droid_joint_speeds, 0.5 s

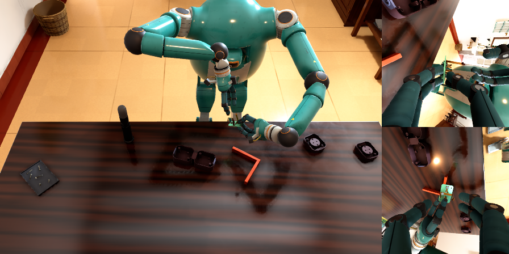R joints 120 59 -81 126 -94 69 113, 435 -25 984, 30 25 -92, -93 31 -22, 51, tips 0 -35 146, 12 34 147, -12 33 147. L joints 92 38 -65 57 -41 99 -102, 477 28 923, -66 -57 -48, -39 -29 87, 2, tips 0 10 146, 12 -10 147, -12 -10 147. Torso joints 425. Base. Camera 1326 -189 1935, -64 1 -77, 0 100 1

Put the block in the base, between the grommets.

[-0.02, -0.01, 0.00, -0.01, -0.02, -0.01, 0.04, 0.59, 0.000, 0.000, 0.000, 0.000, 0.000, 0.000, 0.000, 0.000, 0.000, 0.00, -0.05, 0.00, -0.08, 0.03, 0.05, 0.00, 1.00, 0.000, 0.000, 0.000, 0.000, 0.000, 0.000, 0.000, 0.000, 0.000, -0.001, 0.000, 0.000, 0.000]
